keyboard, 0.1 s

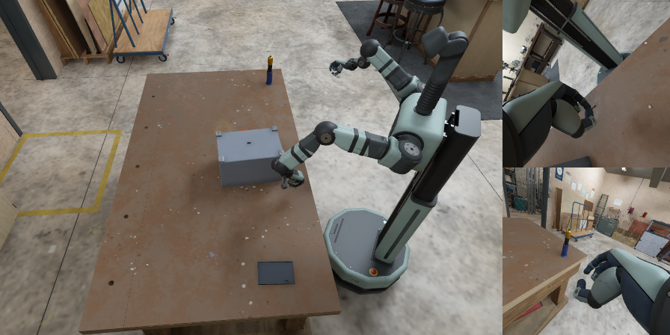R 462 991 1620, -59 81 -2, -30 -20 93, 5, tips 14 26 91, 15 52 92, 5 36 62, -8 34 55. L 212 1182 932, -4 100 4, -97 -2 -25, 0, tips 14 -33 91, 16 -44 92, 6 -37 58, -9 -35 52. Base. Camera 1251, 0 75 67, 100 0 0

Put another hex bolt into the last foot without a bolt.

R> x1 L> a7 r12 i1 q2 j1
